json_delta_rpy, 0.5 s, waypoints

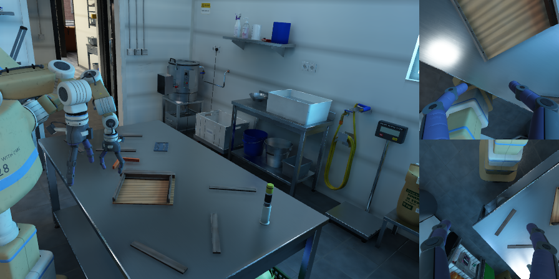R 395 -107 441, 0 0 -100, 0 100 0, 126, tips 0 -74 146, 0 74 147. L 326 346 205, -1 0 -100, 94 -34 -1, 71, tips 0 42 146, 0 -45 147. Base. Camera 782 -926 894, -1 93 -37, 100 4 7

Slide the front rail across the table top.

{"right": {"position": {"x": -0.1, "y": -0.8, "z": -0.1}, "index": {"index_x": 0.0, "index_y": -0.1, "index_z": 0.0}}, "left": {"position": {"x": -11.5, "y": 48.9, "z": -104.3}, "rotation": {"roll": 0.1, "pitch": -0.6, "yaw": 22.7}, "grip": 0.39, "thumb": {"thumb_x": 0.0, "thumb_y": -9.4, "thumb_z": 0.0}, "index": {"index_x": 0.0, "index_y": 14.2, "index_z": 0.1}}, "base": {"forward": 0.0, "left": -0.1, "turn_left": 0.0}}
